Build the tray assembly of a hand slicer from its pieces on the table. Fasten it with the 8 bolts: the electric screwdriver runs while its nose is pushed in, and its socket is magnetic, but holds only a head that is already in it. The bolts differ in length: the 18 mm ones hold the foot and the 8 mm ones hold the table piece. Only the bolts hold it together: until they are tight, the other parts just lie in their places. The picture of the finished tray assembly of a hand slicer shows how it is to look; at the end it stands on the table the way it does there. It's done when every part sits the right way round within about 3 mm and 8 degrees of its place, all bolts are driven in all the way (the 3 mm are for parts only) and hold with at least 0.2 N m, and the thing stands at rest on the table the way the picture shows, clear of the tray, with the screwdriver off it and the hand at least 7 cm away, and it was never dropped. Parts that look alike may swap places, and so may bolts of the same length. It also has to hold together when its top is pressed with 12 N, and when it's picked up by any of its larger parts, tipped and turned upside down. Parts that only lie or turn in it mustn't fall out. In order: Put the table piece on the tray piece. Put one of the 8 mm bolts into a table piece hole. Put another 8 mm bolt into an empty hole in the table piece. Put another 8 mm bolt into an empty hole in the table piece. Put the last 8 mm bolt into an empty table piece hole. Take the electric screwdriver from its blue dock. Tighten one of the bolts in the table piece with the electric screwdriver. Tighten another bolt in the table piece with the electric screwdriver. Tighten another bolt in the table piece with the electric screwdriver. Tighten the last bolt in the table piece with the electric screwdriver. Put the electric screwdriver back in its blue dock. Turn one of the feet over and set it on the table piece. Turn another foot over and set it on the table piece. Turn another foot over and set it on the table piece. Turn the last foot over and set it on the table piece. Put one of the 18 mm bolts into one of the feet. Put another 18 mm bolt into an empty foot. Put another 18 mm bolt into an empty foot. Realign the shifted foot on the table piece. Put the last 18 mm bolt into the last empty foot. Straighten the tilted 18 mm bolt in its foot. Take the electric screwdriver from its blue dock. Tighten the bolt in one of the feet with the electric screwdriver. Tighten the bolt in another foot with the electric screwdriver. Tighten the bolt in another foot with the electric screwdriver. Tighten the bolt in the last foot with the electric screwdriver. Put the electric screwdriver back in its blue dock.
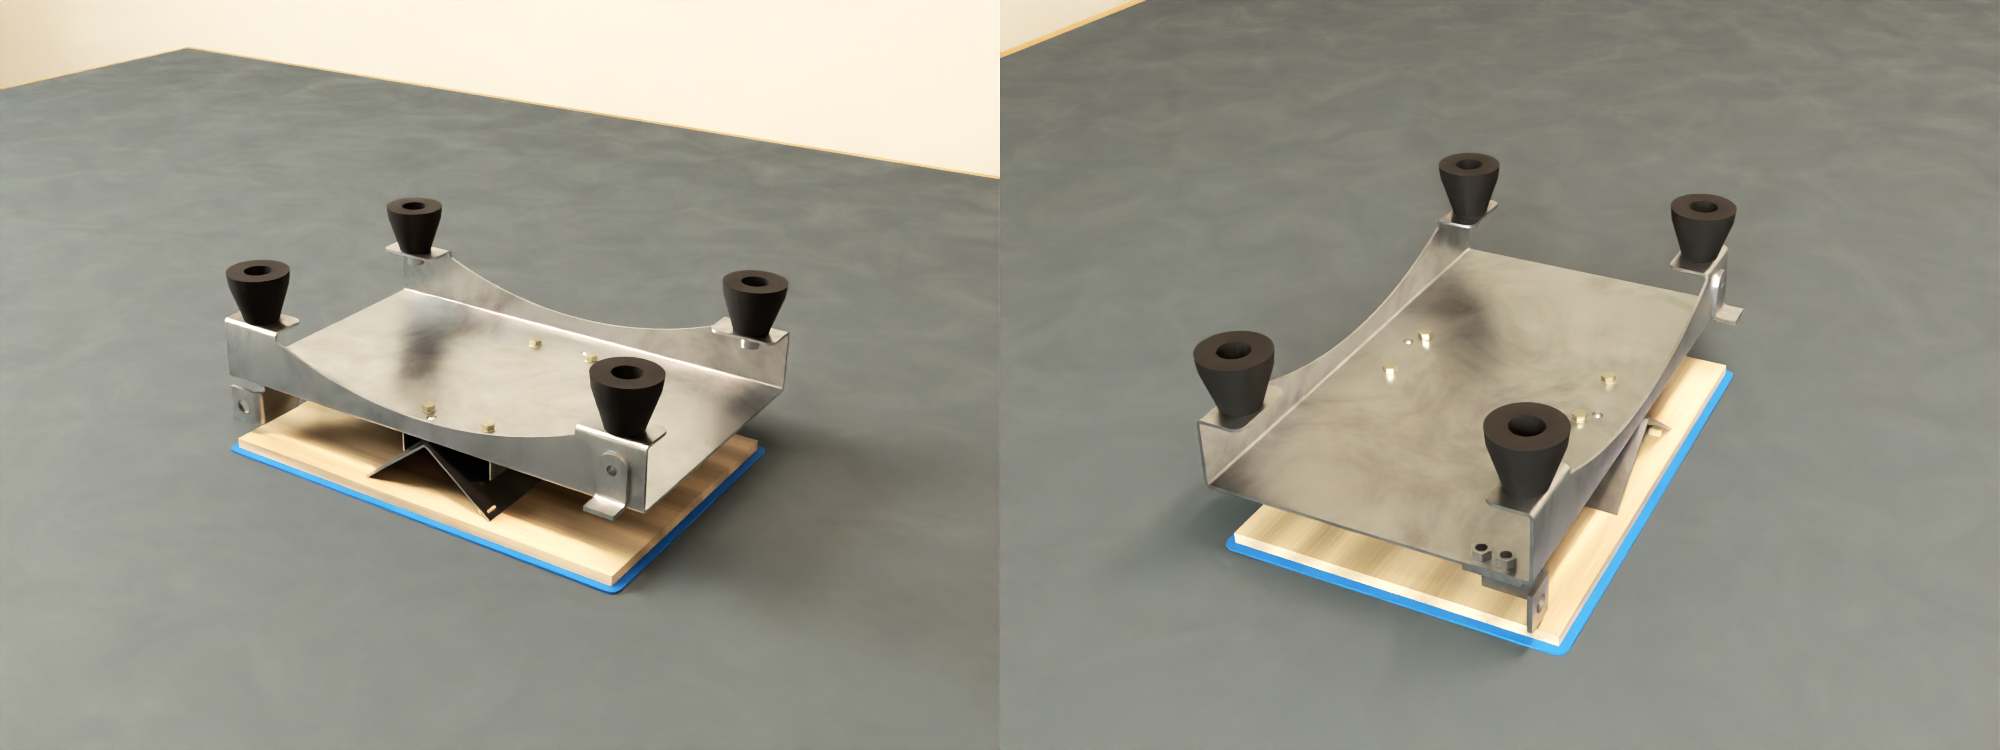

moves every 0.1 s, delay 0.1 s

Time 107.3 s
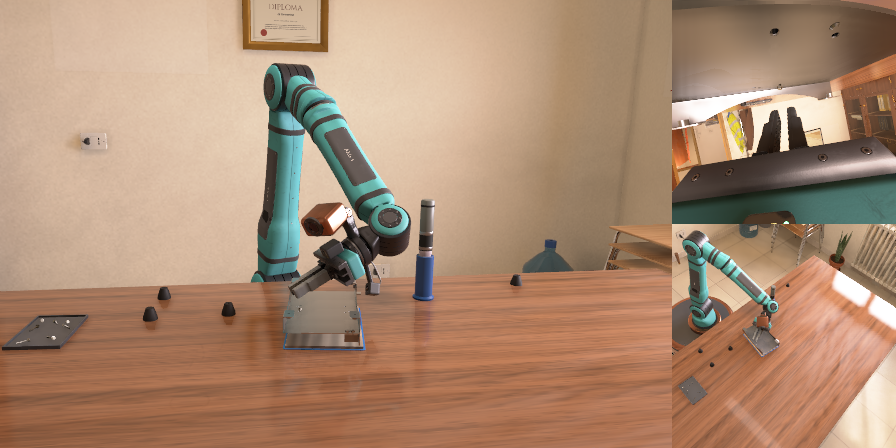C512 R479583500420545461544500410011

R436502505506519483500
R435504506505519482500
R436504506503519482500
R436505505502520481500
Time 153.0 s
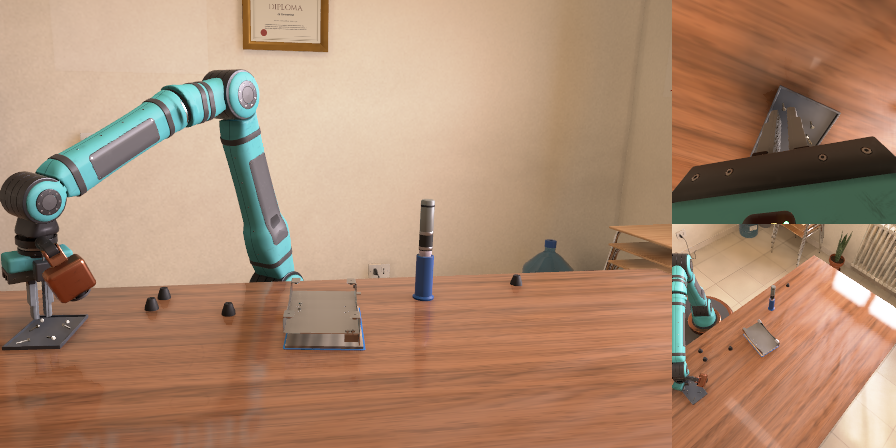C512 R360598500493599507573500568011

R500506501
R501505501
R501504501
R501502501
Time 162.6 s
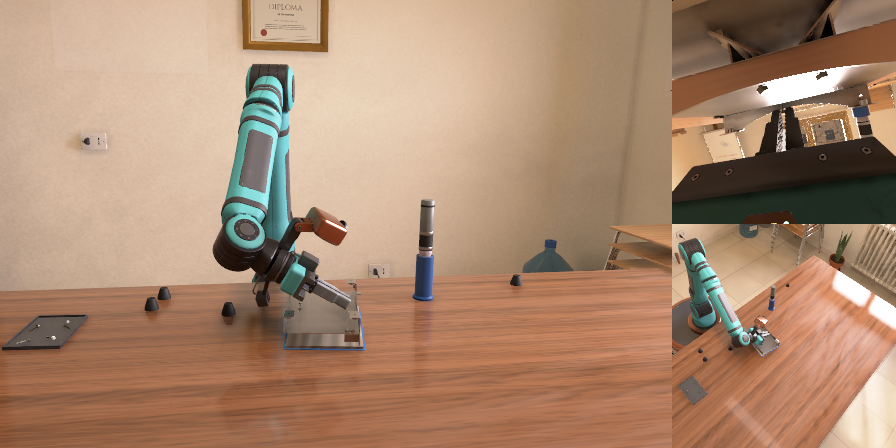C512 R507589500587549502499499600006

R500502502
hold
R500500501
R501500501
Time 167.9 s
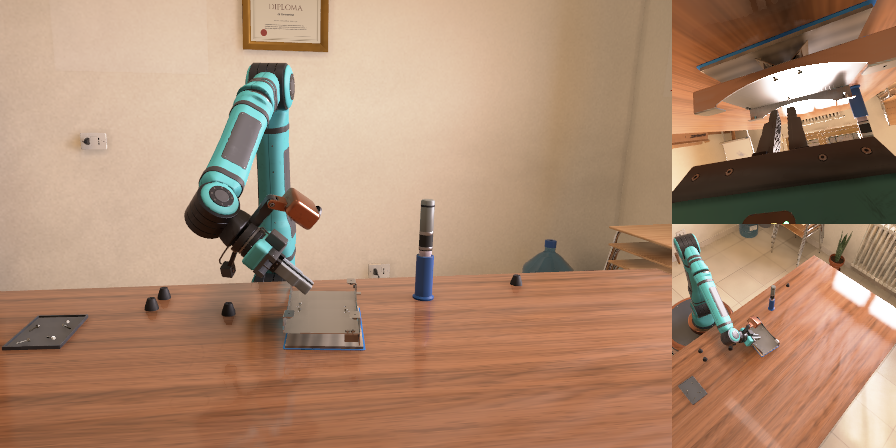C512 R486582500577564493511499599011

R433505502503511517500
R433505501503511517500
R434504502504510517500
R434503502504510517500
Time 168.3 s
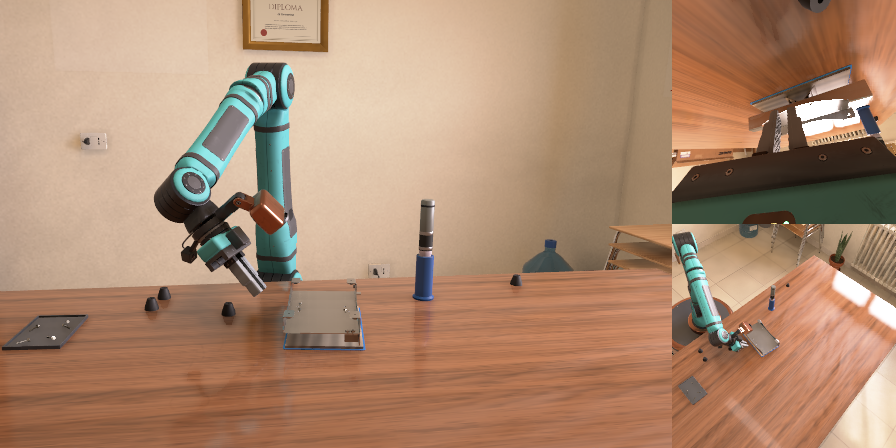C512 R465584500564576487522499598011

R433502503505510517500
R433503502506511517500
R432503502506511516500
R433504503506511516500
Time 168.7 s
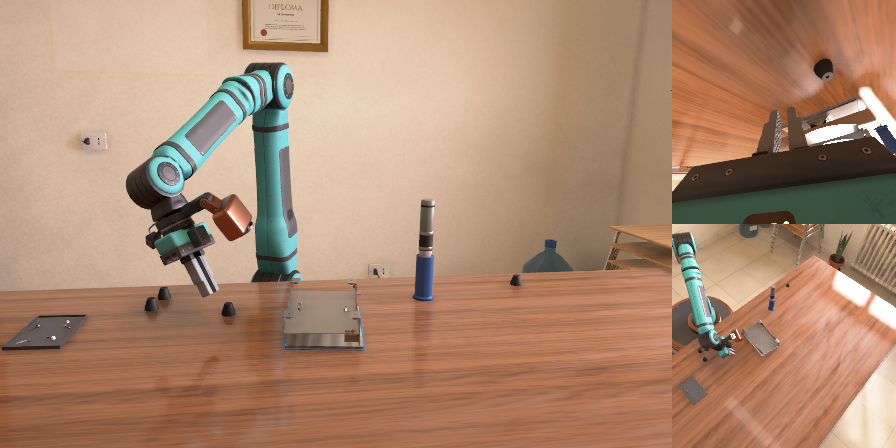C512 R439585500543589484536499593011

R433505503507510516500
R434506501508510516500
R435507501508510515500
R436507503508511515500
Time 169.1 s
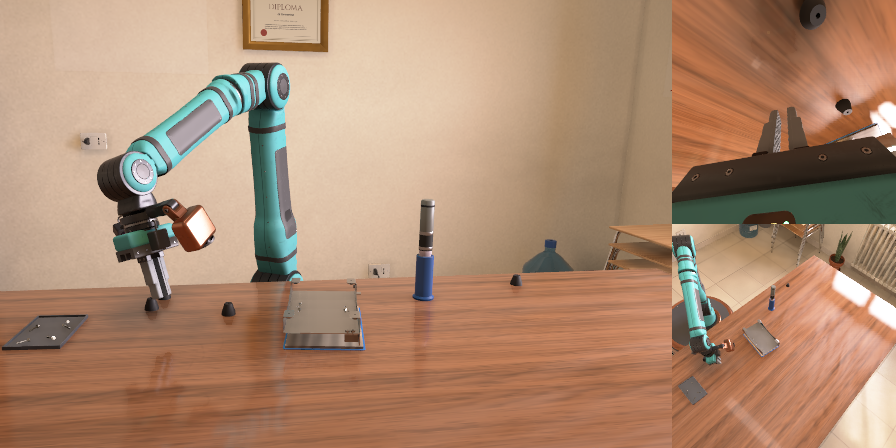C512 R416587500525596488547499588011

R436505504509511515500
R434503504509511515500
R433502503510510514500
R433503504510510514500
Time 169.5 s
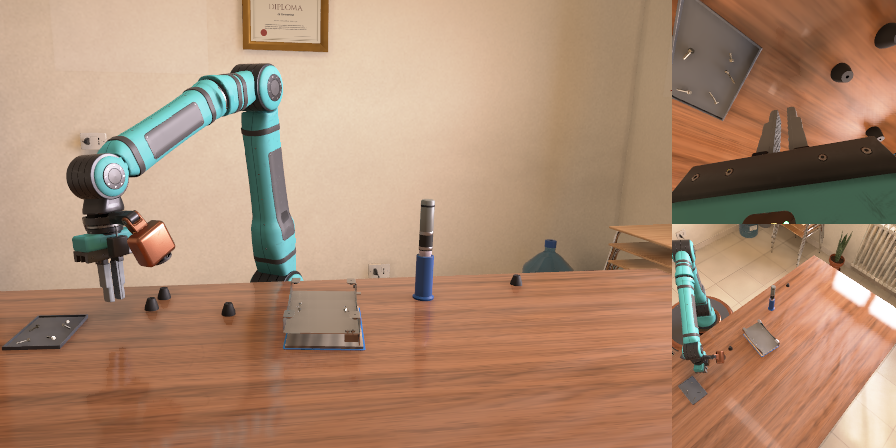C512 R393589501507600496559500581011

R443509503509508512500
R457517501507507509500
R475520500504504506500
R489519500502502503500
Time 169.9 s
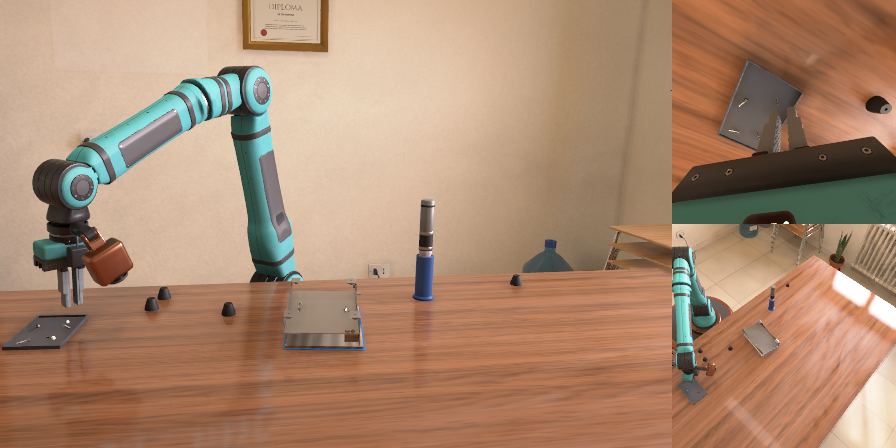C512 R375592501495600505566500575011

R497512502
hold
hold
hold
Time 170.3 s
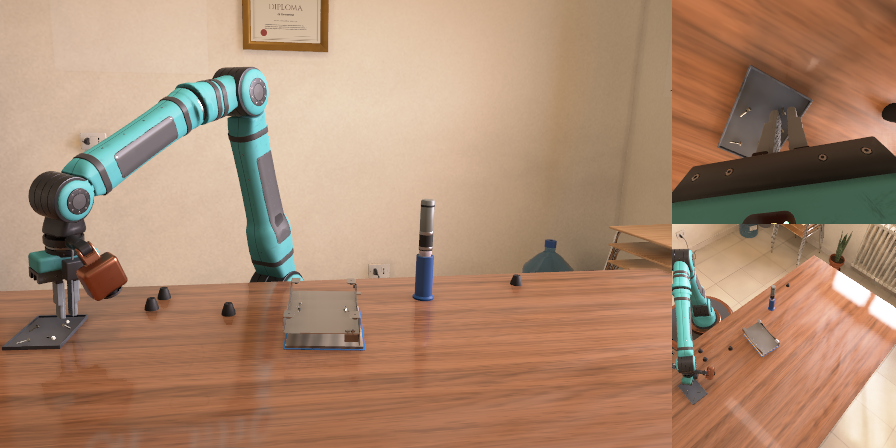C512 R372597501492599507567500574011

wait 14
R500499501
R500501501
R500503501
R500505500
R500507500
R501506499
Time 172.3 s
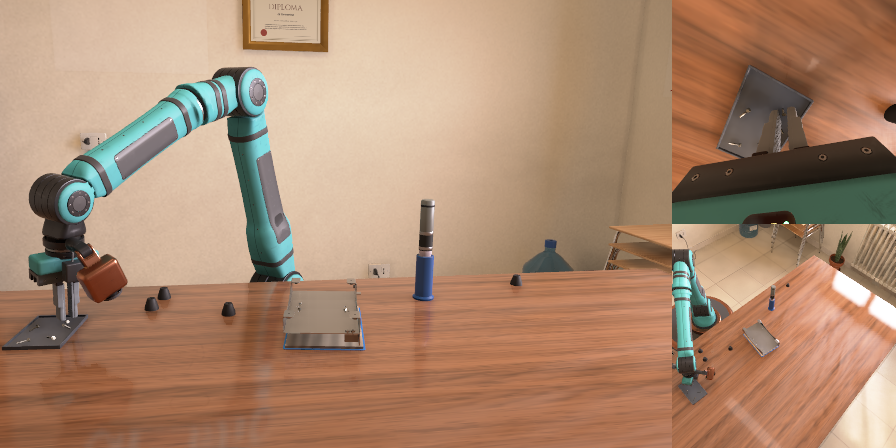C512 R372598501492599507567500574011

R503504499
R503501498
R503500498
hold
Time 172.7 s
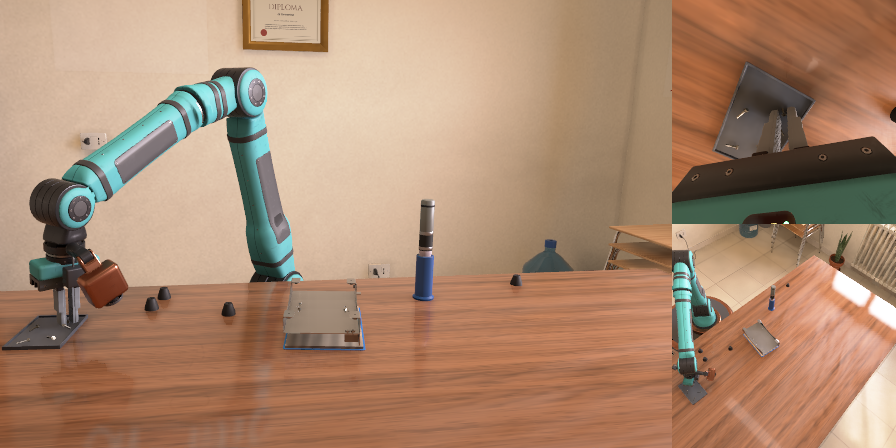C512 R373601500492599507567500574011

hold
R501499500
hold
hold
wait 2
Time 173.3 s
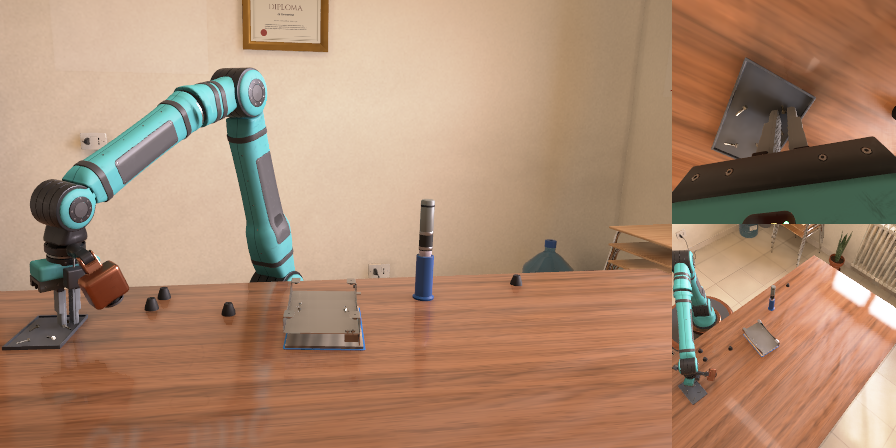C512 R373601499492599507567500574011

hold
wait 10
R500499501500500500489
hold
hold
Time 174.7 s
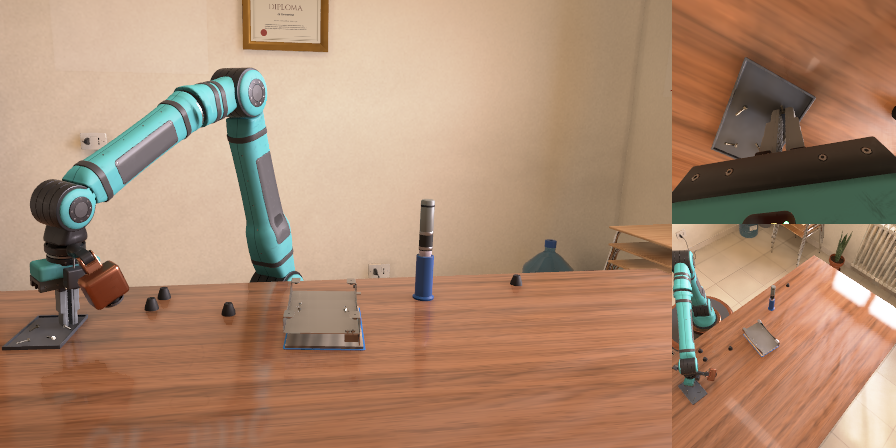C512 R373601499492599507567500574006

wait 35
R500498501
R501494502
R502488502
R505477501499499499500
R511468500498498498500
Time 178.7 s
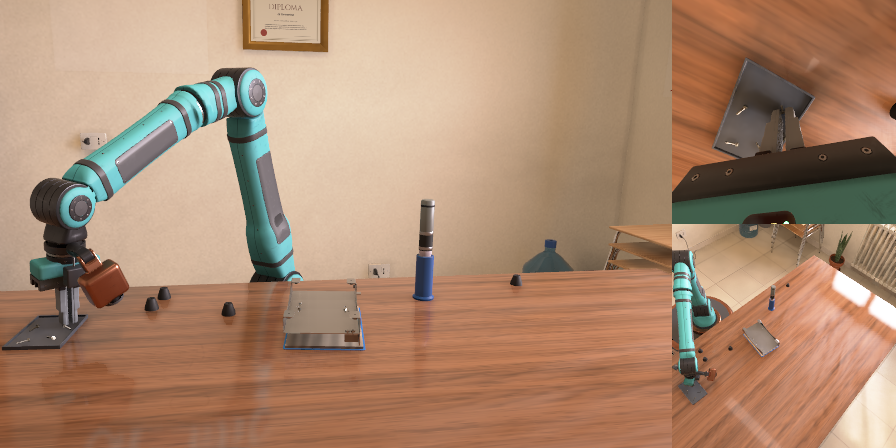C512 R373600499492599507567500574006

R528467500495495495500
R547474501493492491500
R563484502491489488500
R571491502490487486500
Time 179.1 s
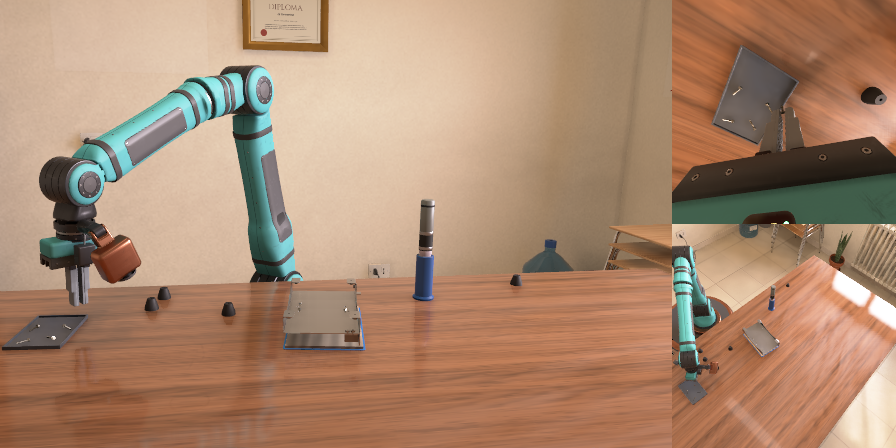C512 R382590499497600502563500578006

R573494501490487486500
R571495501491487485500
R570495503492487484500
R571495505492487484500
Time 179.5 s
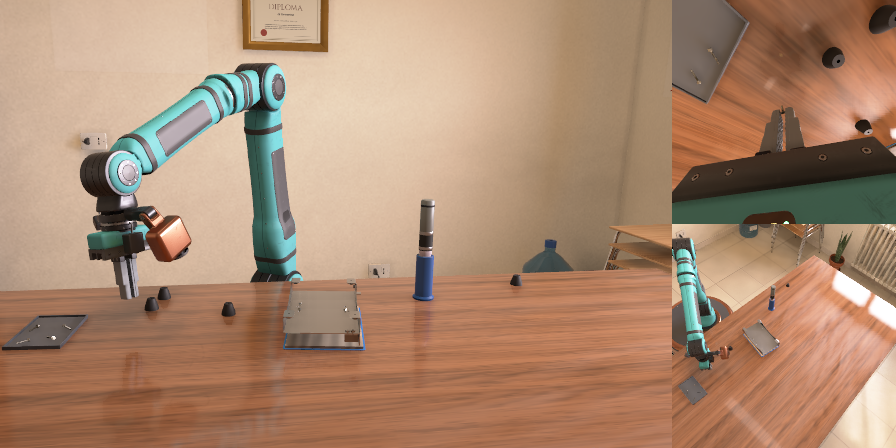C512 R406587500513599492550500586006

R571495505492487484500
R571495505493487483500
R569496505494487483500
R569497505495487482500
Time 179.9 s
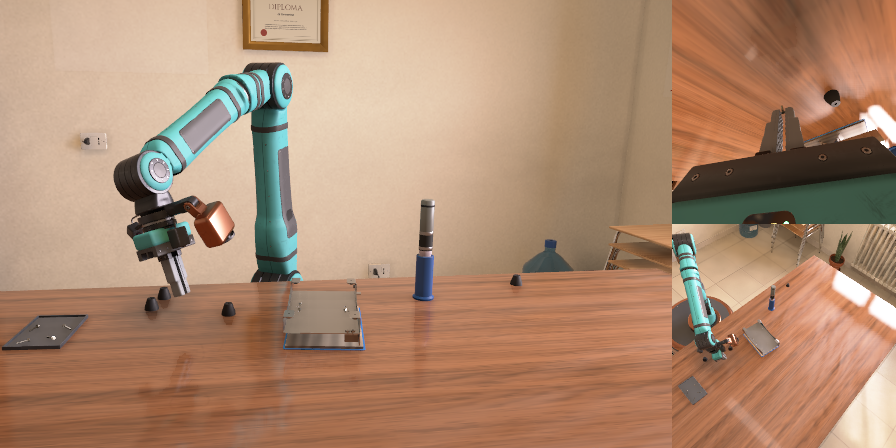C512 R428586501531594487538500593006

R569495506495487483500
R570494505496487482500
R571493505497487482500
R572494506498487482500
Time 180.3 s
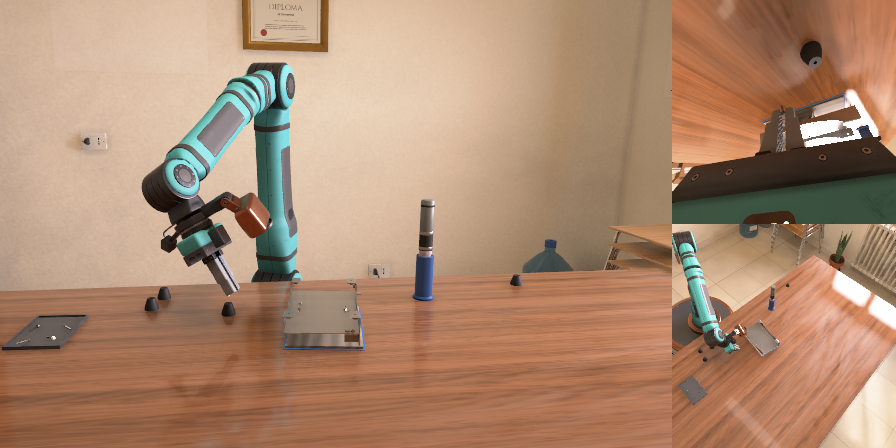C512 R455585503553584489520500598006

R571494507498488482500
R569494509498488482500
R569494510499487482500
R568495509500487482500
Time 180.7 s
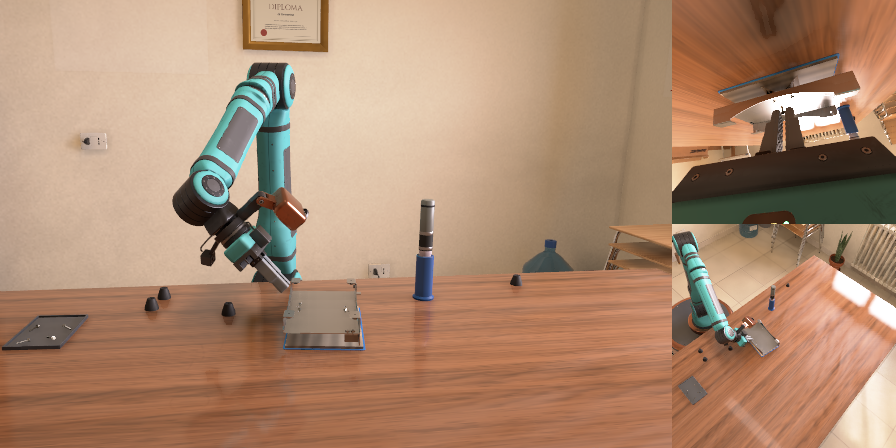C512 R480583505570571497505499600006

R562497507501488484500
R552501505501490486500
R537506504501493490500
R523512503500496493500
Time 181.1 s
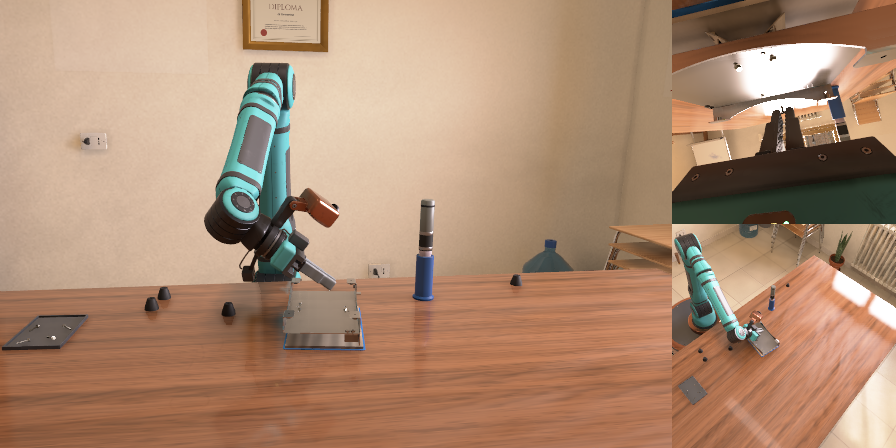C512 R500582508581558507492499600006

R510513502
R503512501
R500508501
R499506501
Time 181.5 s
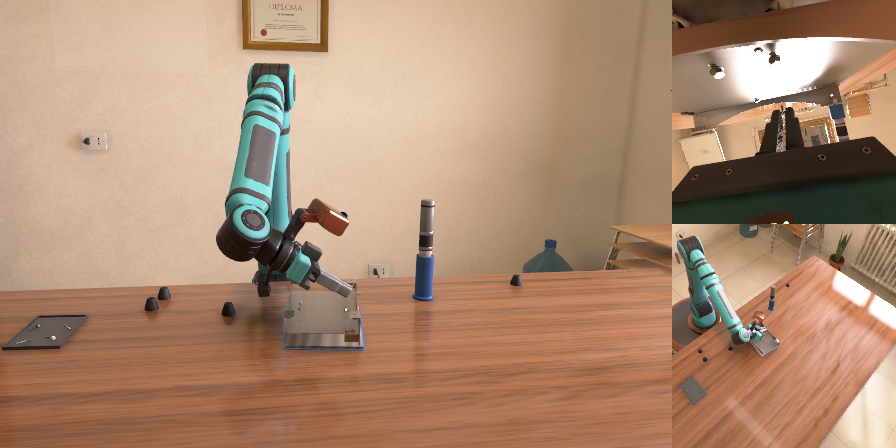C512 R508587509585551512487499599006

R499503501
R500502501
hold
hold
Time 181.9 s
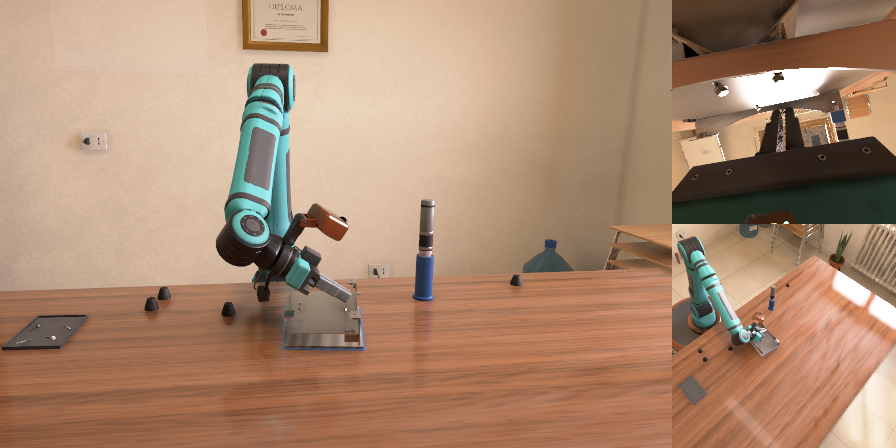C512 R507589509585551512487499599006

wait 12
R499500502
R499502502
hold
R500502501
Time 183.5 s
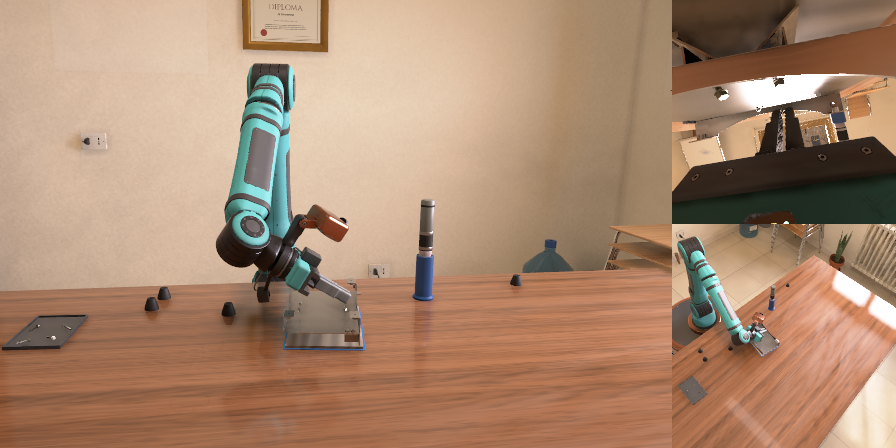C512 R507589509585551512487499599006

R500501501
hold
R500500501
R501500501
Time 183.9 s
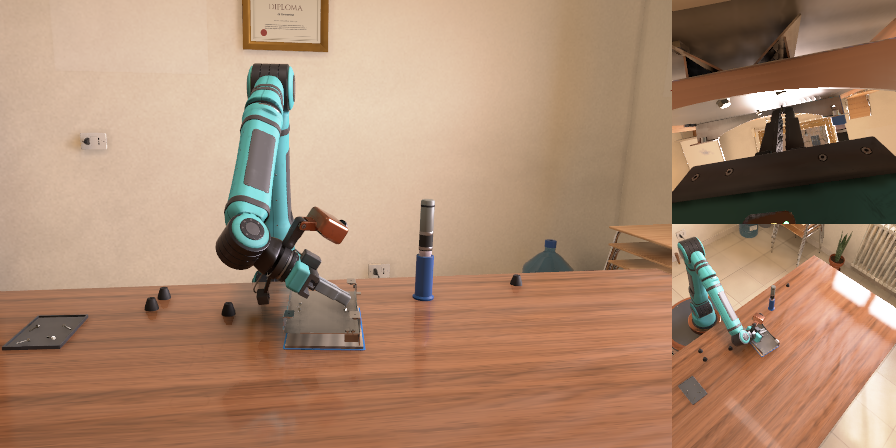C512 R507590509585551512487499599006

R500501501
hold
hold
hold
